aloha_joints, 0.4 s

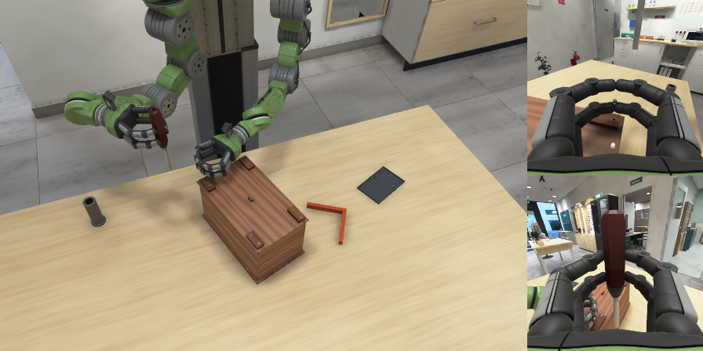R joints 54 -17 73 72 137 -116 79, 480 -326 1195, 71 70 7, 71 -71 -3, 23, tips 19 -20 145, 18 19 145, -18 19 145, -18 -20 145. L joints -38 -26 56 78 54 -37 58, 474 -234 1003, 50 -86 -9, -87 -50 1, 0, tips 18 7 130, 18 -6 129, -18 -7 130, -18 6 130. Torso joints 658. Base. Camera 1341 -361 1988, -61 23 -76, 34 94 0
[-0.672, -0.456, 0.980, 1.366, 0.935, -0.639, 1.014, 0.00, 0.018, 0.007, 0.130, 0.018, -0.006, 0.129, -0.018, -0.007, 0.130, -0.018, 0.006, 0.130, 0.941, -0.300, 1.277, 1.257, 2.391, -2.023, 1.370, 0.18, 0.019, -0.020, 0.145, 0.018, 0.019, 0.145, -0.018, 0.019, 0.145, -0.018, -0.020, 0.145, 0.658, 0.000, 0.000, 0.000]

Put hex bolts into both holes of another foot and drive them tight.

[-0.677, -0.432, 0.930, 1.363, 0.982, -0.595, 0.941, 0.00, 0.018, 0.006, 0.129, 0.018, -0.005, 0.129, -0.018, -0.005, 0.129, -0.018, 0.005, 0.129, 0.942, -0.300, 1.277, 1.257, 2.391, -2.023, 1.371, 0.06, 0.019, 0.002, 0.135, 0.017, -0.015, 0.127, -0.019, -0.015, 0.127, -0.019, 0.014, 0.127, 0.658, 0.000, 0.000, 0.000]
